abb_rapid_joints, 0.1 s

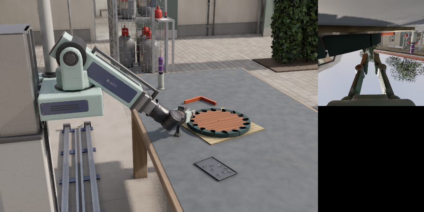R joints 4 51 20 20 105 -54 51, 584 143 68, 64 74 -20, -76 65 2, 13. Torso joints 695. Base. Camera 83 -1375 728, 21 91 -37, 97 -22 -1
MoveAbsJ [3.6,51.1,20.1,20.1,105.4,-54.1,51.3], vmax, fine, tool0;
g_MoveTo 13.2;
Set_torso [695.0];
Set_base [0.0,0.0,0.0];

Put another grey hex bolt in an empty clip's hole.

MoveAbsJ [9.3,55.2,16.8,16.8,98.0,-54.8,58.3], vmax, fine, tool0;
Set_base [0.0,0.2,0.0];
